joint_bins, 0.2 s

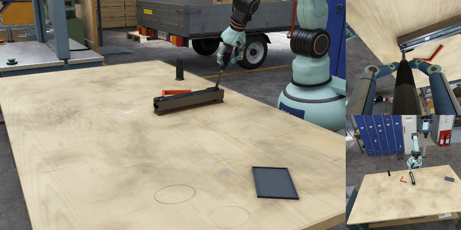R joints 0 -8 128 -32 51 66, 311 -101 180, 3 -40 -91, 70 -64 31, 24, tips 0 -18 145, 20 9 146, -17 10 145. Torso joints 155. Base. Camera 1170 1116 489, -43 -84 -34, -89 46 -1

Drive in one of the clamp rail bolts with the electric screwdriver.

130 125 126 133 131 121 16 128 128 128 128 128 128 128 128 128 128 128 128 128
